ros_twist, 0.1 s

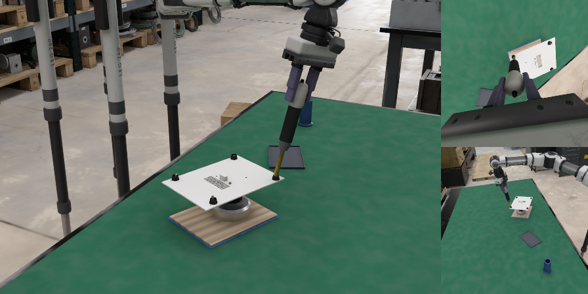R 766 -353 286, -19 -18 -97, -46 -85 25, 35. Base. Camera 1157 -1436 670, -43 81 -40, 88 47 -1

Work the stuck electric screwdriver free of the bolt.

twist: {linear: {x: 0.000, y: 0.000, z: 0.000}, angular: {x: 0.00, y: 0.00, z: 0.00}}
gripper: {position: 0.000}
cmd_vel: {linear: {x: 0.000, y: 0.000}, angular: {z: 0.00}}
